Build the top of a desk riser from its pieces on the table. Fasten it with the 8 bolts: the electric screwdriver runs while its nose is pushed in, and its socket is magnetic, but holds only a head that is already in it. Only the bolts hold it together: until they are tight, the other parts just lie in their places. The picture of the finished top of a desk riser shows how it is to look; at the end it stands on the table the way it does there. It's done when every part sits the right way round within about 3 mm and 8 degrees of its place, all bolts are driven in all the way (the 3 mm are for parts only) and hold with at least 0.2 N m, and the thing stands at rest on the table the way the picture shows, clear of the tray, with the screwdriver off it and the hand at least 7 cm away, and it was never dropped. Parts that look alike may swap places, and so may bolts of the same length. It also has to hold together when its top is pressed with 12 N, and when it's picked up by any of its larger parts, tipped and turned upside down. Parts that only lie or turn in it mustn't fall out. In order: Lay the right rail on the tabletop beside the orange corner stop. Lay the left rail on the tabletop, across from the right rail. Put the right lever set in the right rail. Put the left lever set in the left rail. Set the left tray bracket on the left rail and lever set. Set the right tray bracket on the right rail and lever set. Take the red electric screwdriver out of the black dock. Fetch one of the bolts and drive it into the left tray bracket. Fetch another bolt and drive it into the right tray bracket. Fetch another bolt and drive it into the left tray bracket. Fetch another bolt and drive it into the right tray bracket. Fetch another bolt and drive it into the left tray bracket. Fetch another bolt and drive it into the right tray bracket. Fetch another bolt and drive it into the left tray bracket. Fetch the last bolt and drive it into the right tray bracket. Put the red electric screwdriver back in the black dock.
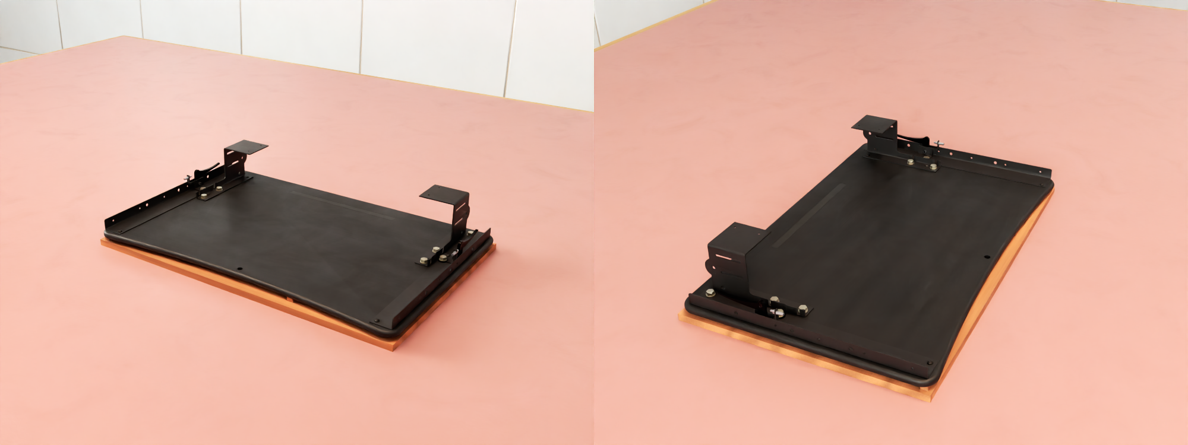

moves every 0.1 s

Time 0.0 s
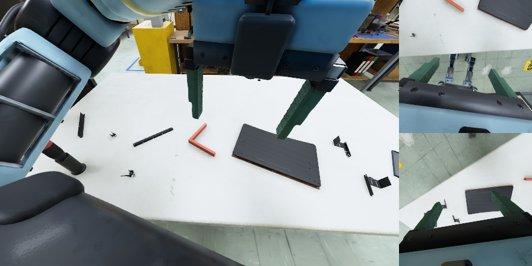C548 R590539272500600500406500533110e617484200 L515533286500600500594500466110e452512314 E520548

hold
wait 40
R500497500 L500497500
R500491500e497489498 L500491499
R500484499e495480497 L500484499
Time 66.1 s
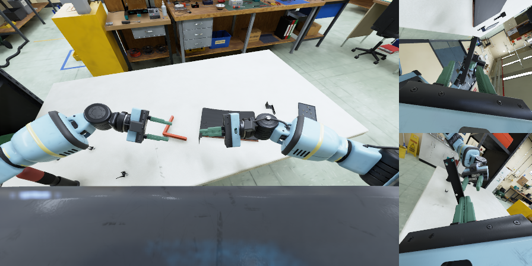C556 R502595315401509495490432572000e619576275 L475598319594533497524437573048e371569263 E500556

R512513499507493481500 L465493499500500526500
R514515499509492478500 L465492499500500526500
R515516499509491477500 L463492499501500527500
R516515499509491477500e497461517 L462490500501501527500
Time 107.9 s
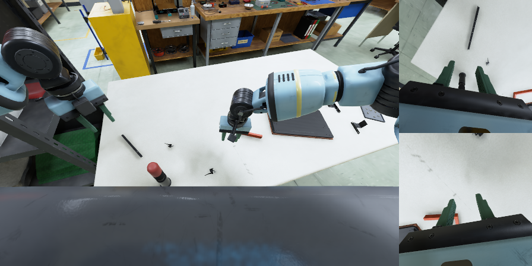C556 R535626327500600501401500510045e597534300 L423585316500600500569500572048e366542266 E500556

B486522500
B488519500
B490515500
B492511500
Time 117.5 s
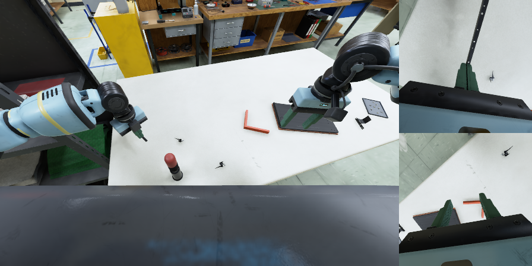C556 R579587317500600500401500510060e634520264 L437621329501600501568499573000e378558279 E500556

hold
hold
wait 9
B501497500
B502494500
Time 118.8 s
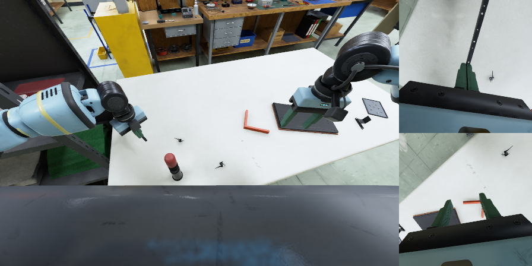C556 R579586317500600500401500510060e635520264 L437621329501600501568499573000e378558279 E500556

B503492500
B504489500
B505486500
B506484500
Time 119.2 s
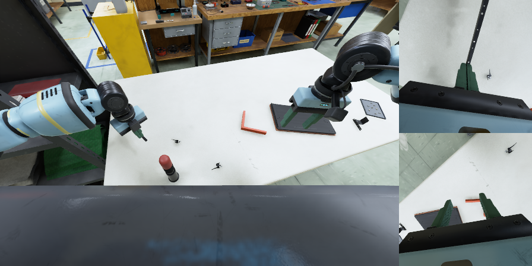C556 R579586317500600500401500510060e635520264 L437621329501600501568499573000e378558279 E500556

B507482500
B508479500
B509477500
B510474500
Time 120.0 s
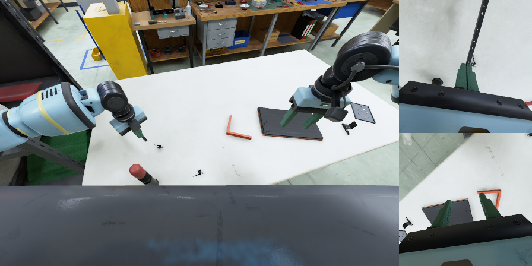C556 R579587317500600500401500510060e634520264 L437621329501600501568499573000e378558279 E500556

B513466500
B513464500
B514463500
B514463500
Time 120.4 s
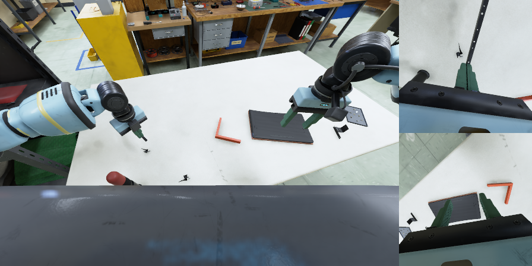C556 R579587317500600500401500510060e634520264 L437621329501600501568499573000e378558279 E500556

B514462500
B514462500
B515461500
B515461500
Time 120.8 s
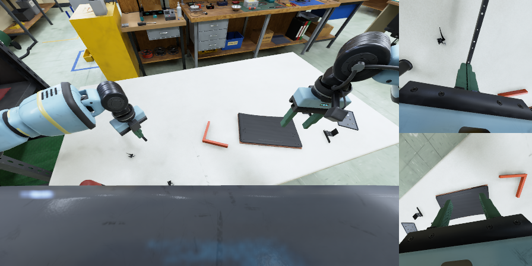C556 R579587317500600500401500510060e635520264 L437621329501600501568499573000e378558279 E500556

B514461500
B514461500
B514462500
B514463500
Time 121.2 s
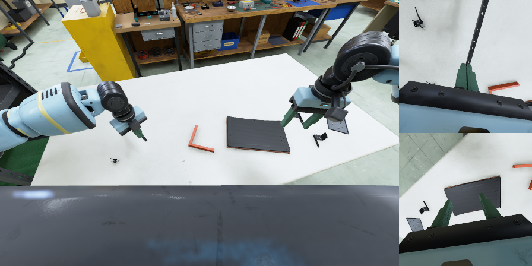C556 R579587317500600500401500510060e634520264 L437621329501600501568499573000e378558279 E500556

B514464500
B513464500
B512465500
B512467500
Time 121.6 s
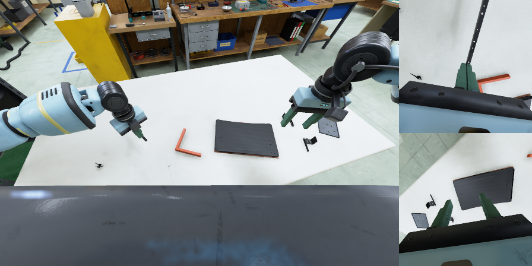C556 R579587317500600500401500510060e634520264 L437621329501600501568499573000e378558279 E500556

B512469500
B511471500
B510473500
B509475500
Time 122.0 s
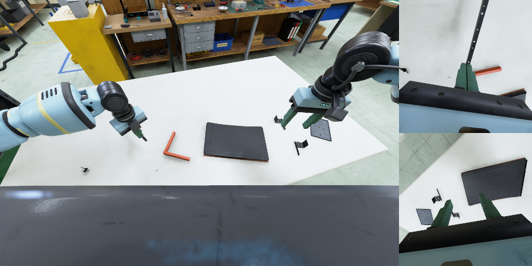C556 R579587317500600500401500510060e636520264 L437621329501600501568499573000e379557279 E500556

B509477500
B508479500
B507481500
B506484500
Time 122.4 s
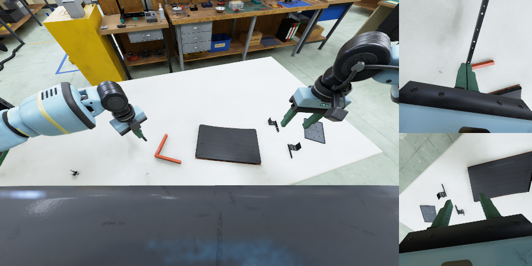C556 R579587317500600500401500510060e635520264 L437621329501600501568499573000e379558279 E500556

B505487500
B504489500
B503492500
B502495500
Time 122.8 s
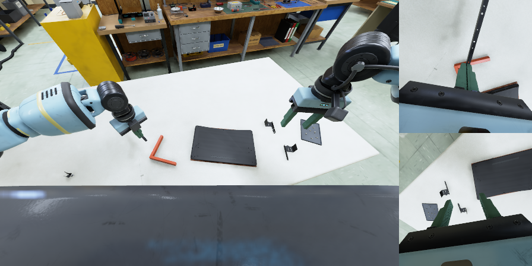C556 R579587317500600500401500510060e634520264 L437621329501600501568499573000e378558279 E500556

hold
hold
hold
hold
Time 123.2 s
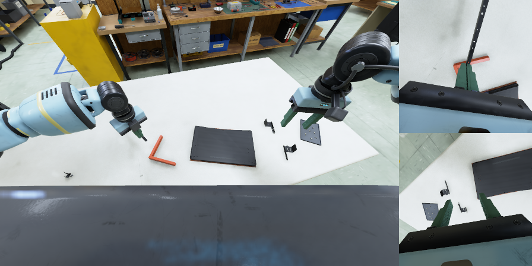C556 R579587317500600500401500510060e635520264 L437621329501600501568499573000e378558279 E500556

hold
hold
hold
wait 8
R496500500500500502500 L504499499501501499500
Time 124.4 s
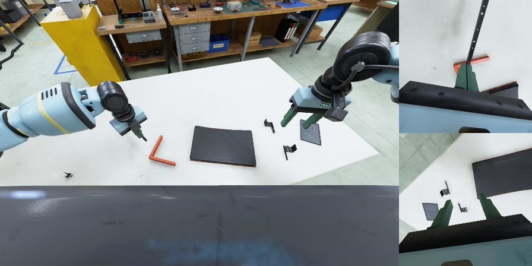C556 R579587317500600500401500510060e634520264 L437621329501600501568499573000e378558279 E500556

R490499501500500504503 L509497497501503497500
R479499503500499508500 L519494495502507494500
R468498504501498512497 L529491493504510491500
R457498505501498516500 L538487490506513487500
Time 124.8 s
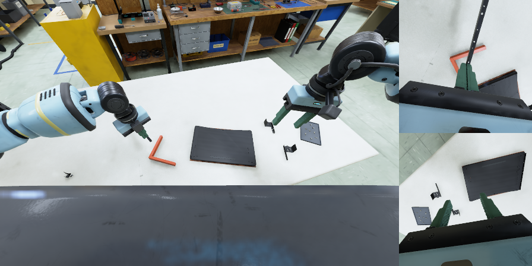C556 R570586318488599501401488509060e633521266 L445618327510599504575490566000e378558278 E500556

R448498505501498519497e492502514 L544484488507516485500
R445497505501497520500 L547483487507517484500
R445495505501497521497 L548483488507517484500e504503503
R446495505501498521500 L548483487507517484500
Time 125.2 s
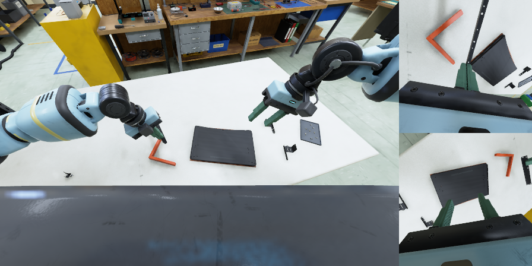C556 R547585320460592501409460505054e629523273 L465611321534593509583465543000e379560279 E500556

R447495505502498521497 L550482486507517484500
R450498505501498520500e489513517 L549482485506517484500
R454500506501498517500 L548482486507517483500e512509508
R460506505501499513500 L543483487506515485500
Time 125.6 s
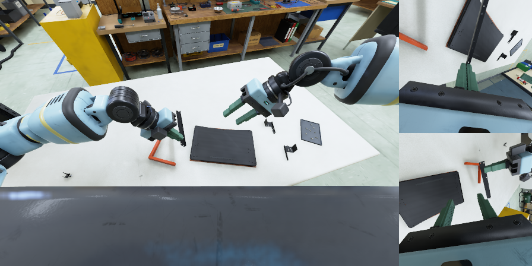C556 R525584322436577500423436501051e624528281 L487603315558581506580442517000e384564282 E500556

R465510503501499509500 L537483489506513487500
R474517501500499505500 L528491491504510490500
R480515501501500502503 L518492495503506493500
R486513500 L509496497501503497500
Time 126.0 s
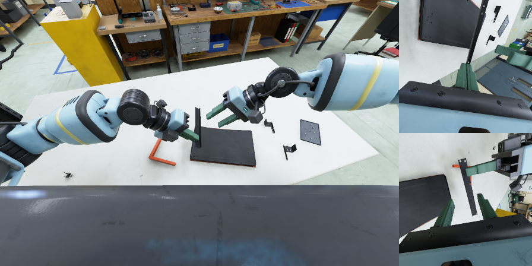C556 R512590323429571500429429500054e617533288 L499598311570571501571430501000e389567285 E500556

R492510500500500500497
R496505500
hold
hold
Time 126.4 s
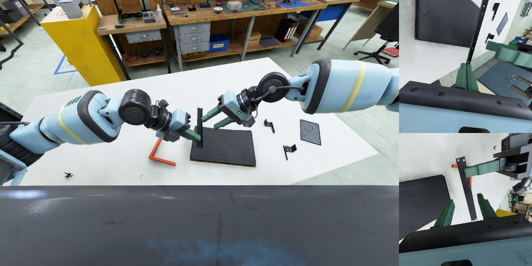C556 R510592323429571500429429500051e615534290 L500598311571571500571429500000e389567285 E500556

hold
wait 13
R500500500500500500495
R499502500
R497504500
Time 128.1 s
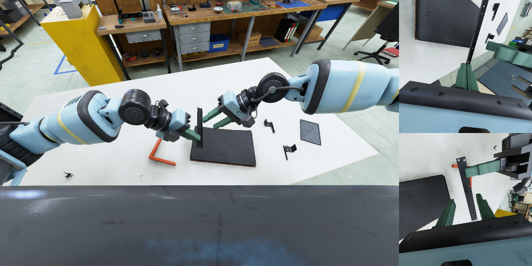C556 R509593323429571500429429500046e615534290 L500598311571571500571429500000e389567285 E500556

R494506500500500501495
R491509501
R490511501500501501495
R491511500
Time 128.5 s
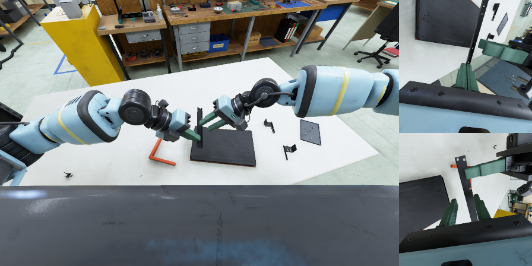C556 R506597323428570500430428500036e612536292 L500598311571571500571429500000e389567285 E500556

R492509500500500500495
R494506500
R496504501500500500495
R497502500
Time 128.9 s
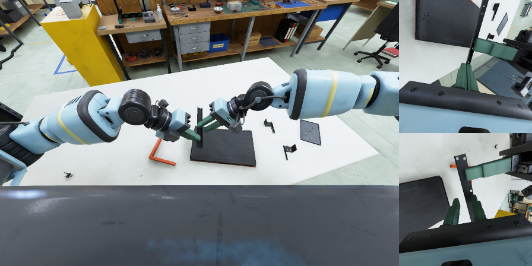C556 R503600324428570500430428500026e610538294 L500598311571571500571429500000e389567285 E500556

R499501500500500500495
hold
R500500500500500500495
hold
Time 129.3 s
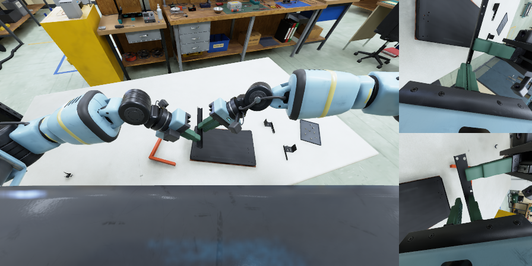C556 R503600324428570500430428500016e609538294 L500598311571571500571429500000e389567285 E500556

R500500500500500500495
hold
R500500500500500500497
hold
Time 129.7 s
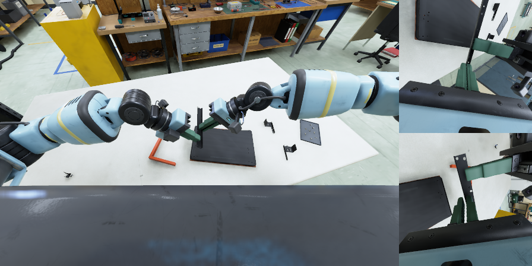C556 R503600324428570500430428500006e609538294 L500598311571571500571429500000e389567285 E500556

R500500500500500500497
hold
hold
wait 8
L500500500500500500510
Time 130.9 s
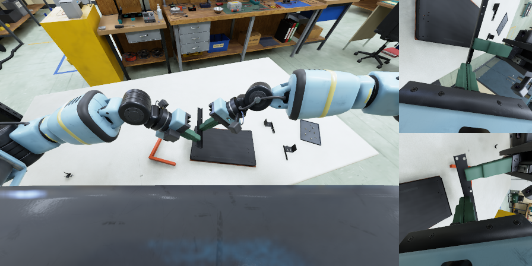C556 R503600324428570500430428500000e609538294 L500598311571571500571429500000e389568285 E500556

hold
hold
hold
hold
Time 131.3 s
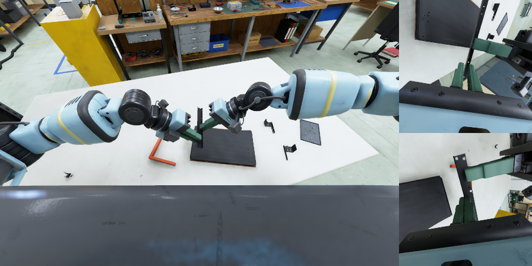C556 R503600324429570500430429500000e609538294 L500598311571571500571429500010e389568285 E500556

hold
L499499500
L498499500
L496497500500500500503
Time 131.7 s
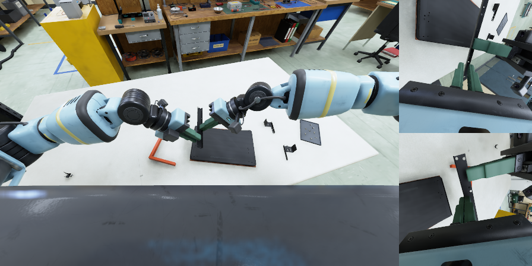C556 R503600324428570500430428500000e609538294 L500597311571571500571429500011e389567285 E500556

L493493499
L488488499500501500509
L479485500500501501500
L471483501500500503507
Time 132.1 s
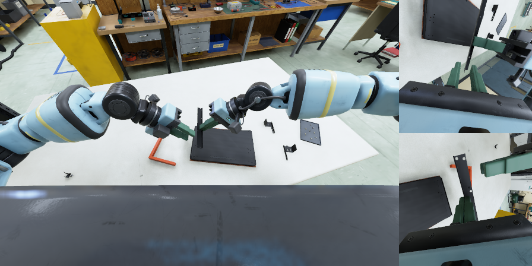C556 R503600324428570500430428500000e609538294 L492592311570572500572430499029e384564283 E500556

L464484500500500507500
R501501500500500499500 L458488501500500511500
R505504500500501495500 L453494504500500515500e482477488
R511509500499501491500 L449498505500500517500
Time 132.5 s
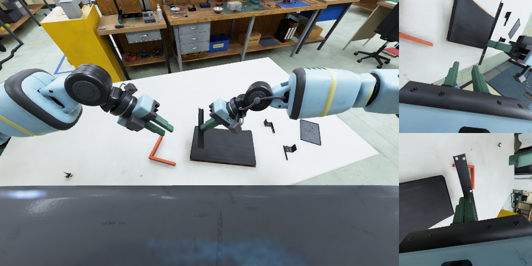C556 R504601324431572501428431501000e609536294 L476587312558581501581442499029e376555277 E500556

R516513500499502486500e491479504 L446499505499500518500
R522518501499502480500 L447499505499500519504
R527519500499502477500 L448500506500500519500
R531520500499503475500 L448500506500500519500
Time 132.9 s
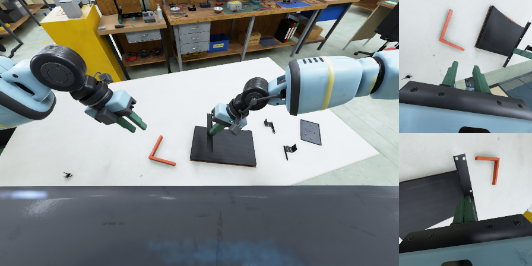C556 R515609323457590501410457505000e604527296 L450587314531595501595469499033e370548272 E500556

R532521499499504474500 L448499506499500519497e493487491
R530520500499503475500 L450499506499500518500
R526517501499502478500e479496508 L456499505500500516500
R521514500499502482500 L465499504500500513500
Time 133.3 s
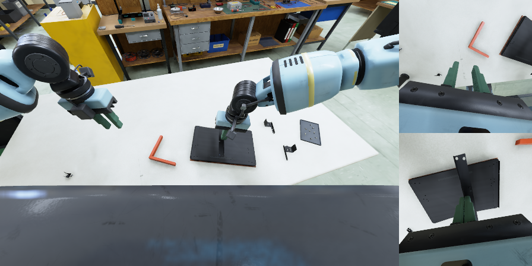C556 R527617324488599501401488509000e594521299 L431587316509600500600491499030e368545268 E500556

R514508501500502488500e490502505 L476498503500500509500
R508503501500501493500 L486498502500500505500e499496498
hold
R500499501 L499499501
